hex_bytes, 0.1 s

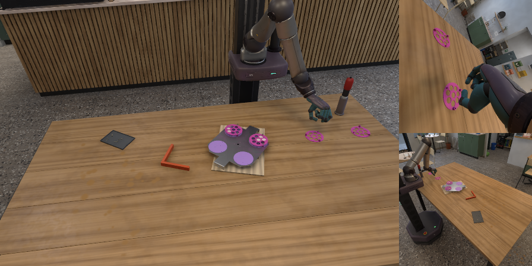R 533 812 1061, -7 93 -37, 80 -17 -58, 6, tips 17 32 106, 18 63 108, 6 43 72, -9 40 64, -21 39 58. Base. Camera 877, -3 62 78, 100 4 0

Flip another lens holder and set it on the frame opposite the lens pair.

7FA80E80F87C79A81BEE7800800800800800800800800800800800800800800800800800800
